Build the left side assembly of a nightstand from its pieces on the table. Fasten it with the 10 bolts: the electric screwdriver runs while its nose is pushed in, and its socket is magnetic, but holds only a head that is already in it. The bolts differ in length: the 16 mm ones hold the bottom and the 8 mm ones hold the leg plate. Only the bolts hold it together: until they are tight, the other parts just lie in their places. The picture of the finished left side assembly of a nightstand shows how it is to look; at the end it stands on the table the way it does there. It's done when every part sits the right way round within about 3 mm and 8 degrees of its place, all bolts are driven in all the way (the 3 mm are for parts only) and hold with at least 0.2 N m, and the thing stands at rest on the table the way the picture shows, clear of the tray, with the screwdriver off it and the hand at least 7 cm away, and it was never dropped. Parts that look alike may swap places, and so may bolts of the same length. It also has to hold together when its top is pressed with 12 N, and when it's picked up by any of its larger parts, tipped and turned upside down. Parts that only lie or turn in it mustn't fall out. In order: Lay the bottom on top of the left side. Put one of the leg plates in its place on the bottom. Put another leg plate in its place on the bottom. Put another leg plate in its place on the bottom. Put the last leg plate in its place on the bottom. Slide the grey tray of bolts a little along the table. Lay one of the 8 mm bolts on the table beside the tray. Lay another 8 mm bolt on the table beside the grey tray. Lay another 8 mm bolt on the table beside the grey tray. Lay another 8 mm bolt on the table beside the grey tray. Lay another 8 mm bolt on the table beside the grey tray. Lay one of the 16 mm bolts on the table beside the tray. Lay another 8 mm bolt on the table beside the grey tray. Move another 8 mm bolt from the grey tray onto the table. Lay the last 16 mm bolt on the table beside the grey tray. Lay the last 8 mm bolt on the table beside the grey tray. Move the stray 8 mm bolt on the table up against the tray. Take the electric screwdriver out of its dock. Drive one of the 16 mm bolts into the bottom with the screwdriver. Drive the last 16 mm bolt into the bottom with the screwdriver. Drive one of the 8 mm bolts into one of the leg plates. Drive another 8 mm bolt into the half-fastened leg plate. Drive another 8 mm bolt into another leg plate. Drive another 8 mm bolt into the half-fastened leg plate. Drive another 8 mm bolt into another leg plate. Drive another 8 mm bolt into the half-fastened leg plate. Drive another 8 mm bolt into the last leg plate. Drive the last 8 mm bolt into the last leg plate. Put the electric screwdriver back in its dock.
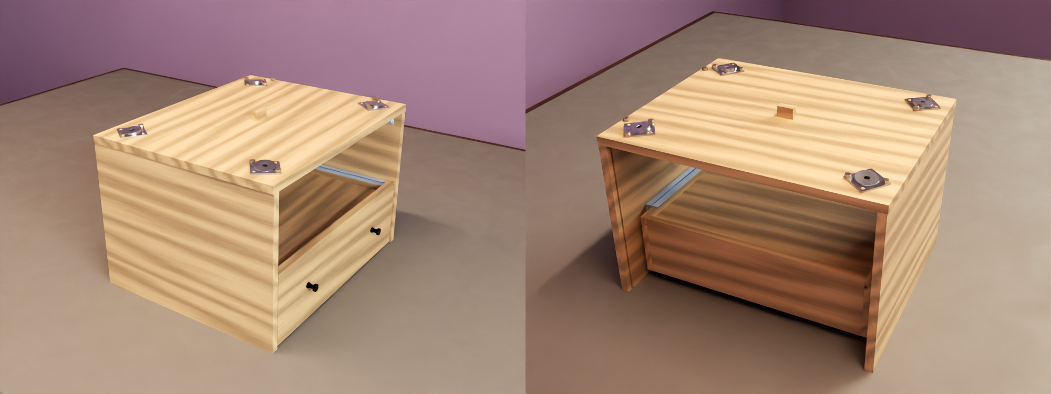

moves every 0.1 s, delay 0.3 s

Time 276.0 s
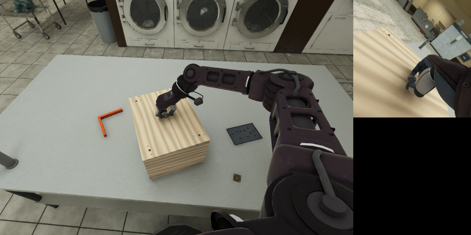C551 R488624352490599496405489472000t515532590i516543593m505538553r491536547l482536543e563565323 E474551

hold
hold
hold
Ri504485488
hold
R500499499
R500500499
R500501499
hold
R500502499
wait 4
Re500512497
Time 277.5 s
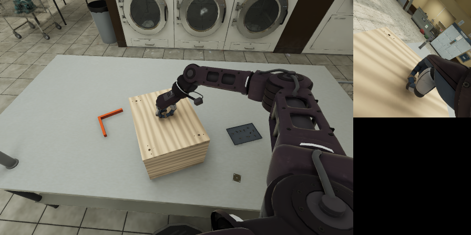C551 R488624352490599496405489472000t515532590i516543593m505538553r491536547l482536543e563566324 E474551

hold
hold
hold
hold
hold
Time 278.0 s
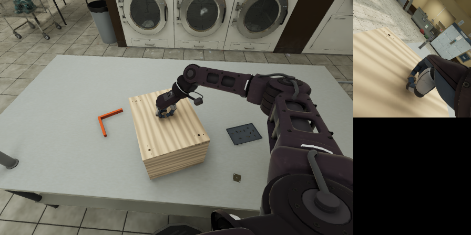C551 R488624352490599496405489472000t515532590i516543593m505538553r491536547l482536543e563569323 E474551

R499501499
R499501500
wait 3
R500500500
R501501500
R502501499
hold
R502501499
R502501499
R502500500
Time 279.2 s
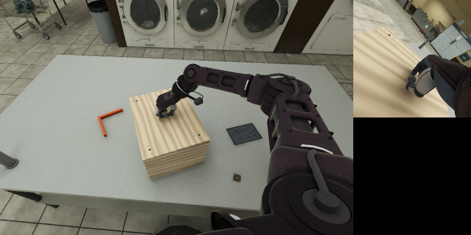C551 R488624352490599496405489472000t515532590i516543593m505538553r491536547l482536543e564569323 E474551

R501501500
R499501500
R497500499
Rt503516489
